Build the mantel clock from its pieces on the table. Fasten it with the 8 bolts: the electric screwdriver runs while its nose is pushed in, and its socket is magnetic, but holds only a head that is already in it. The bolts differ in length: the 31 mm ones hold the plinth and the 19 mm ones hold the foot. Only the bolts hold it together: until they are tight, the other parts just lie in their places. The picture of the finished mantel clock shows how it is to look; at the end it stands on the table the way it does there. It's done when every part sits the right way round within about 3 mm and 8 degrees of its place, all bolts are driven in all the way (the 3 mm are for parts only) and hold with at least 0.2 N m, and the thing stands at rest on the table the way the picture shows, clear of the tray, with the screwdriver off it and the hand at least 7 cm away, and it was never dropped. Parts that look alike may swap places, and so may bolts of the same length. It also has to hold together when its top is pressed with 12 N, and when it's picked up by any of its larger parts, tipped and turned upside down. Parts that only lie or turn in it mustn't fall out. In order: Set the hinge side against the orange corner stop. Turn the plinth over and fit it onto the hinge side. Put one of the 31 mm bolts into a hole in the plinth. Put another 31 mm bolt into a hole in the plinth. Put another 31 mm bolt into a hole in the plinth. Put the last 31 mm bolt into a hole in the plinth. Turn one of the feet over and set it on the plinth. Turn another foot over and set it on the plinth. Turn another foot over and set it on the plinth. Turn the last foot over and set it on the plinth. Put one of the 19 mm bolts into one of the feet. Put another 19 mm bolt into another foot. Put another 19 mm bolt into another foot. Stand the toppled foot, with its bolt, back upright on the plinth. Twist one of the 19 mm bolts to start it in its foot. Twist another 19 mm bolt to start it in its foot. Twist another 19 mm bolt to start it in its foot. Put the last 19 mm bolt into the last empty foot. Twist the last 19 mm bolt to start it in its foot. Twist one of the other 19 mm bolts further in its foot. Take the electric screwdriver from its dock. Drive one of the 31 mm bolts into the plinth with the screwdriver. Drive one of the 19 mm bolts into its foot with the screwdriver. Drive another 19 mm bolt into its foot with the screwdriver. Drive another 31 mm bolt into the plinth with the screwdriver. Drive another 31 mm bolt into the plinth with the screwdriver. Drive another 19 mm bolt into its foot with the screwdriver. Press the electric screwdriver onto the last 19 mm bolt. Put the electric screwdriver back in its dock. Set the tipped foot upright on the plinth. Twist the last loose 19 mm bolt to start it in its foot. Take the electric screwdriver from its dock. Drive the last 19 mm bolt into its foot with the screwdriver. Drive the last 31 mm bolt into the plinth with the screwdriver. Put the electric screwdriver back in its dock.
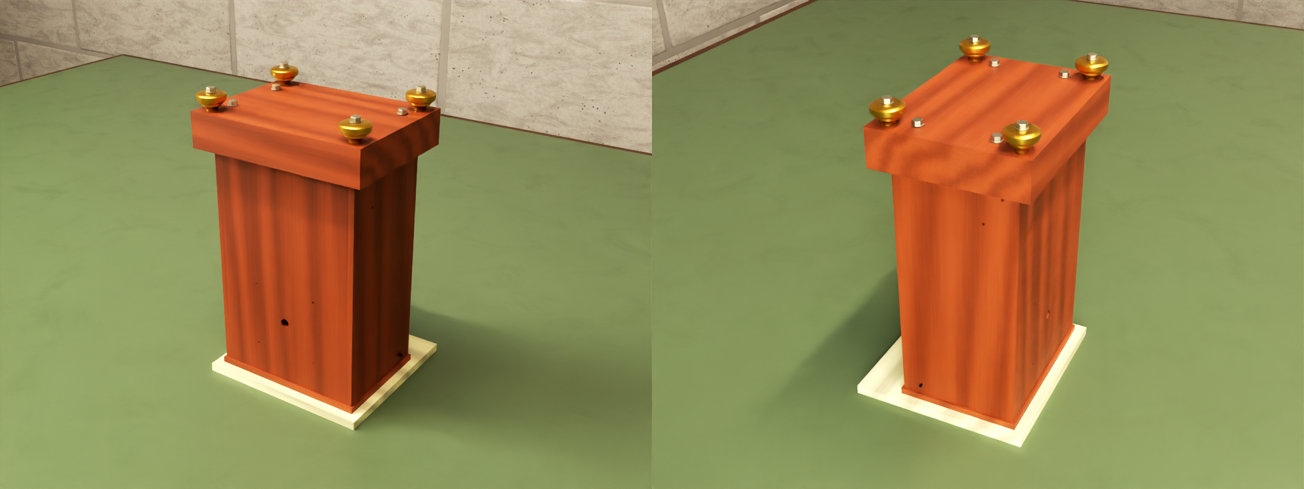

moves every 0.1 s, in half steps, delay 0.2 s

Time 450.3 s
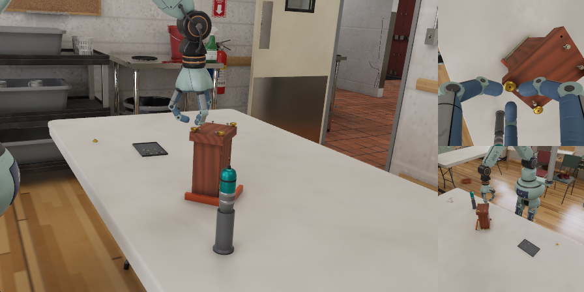C516 R490566526505600507600496493026t500479633i518510633m482510632e423451495

hold
hold
hold
hold
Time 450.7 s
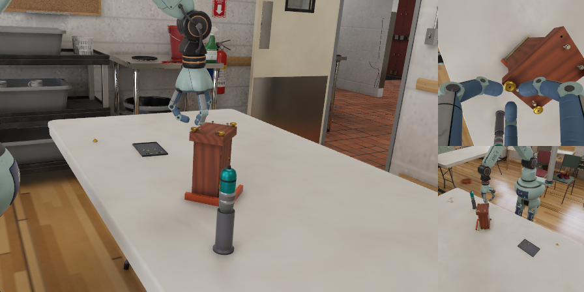C516 R490566526505600507600496493026t500479633i518510633m482510632e423451495

hold
hold
hold
hold
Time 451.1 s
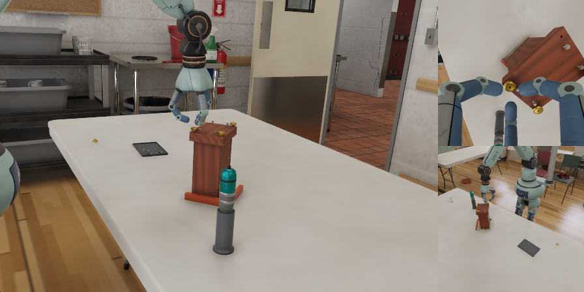C516 R490566526505600507600496493026t500479633i518510633m482510632e423451495

hold
hold
hold
hold
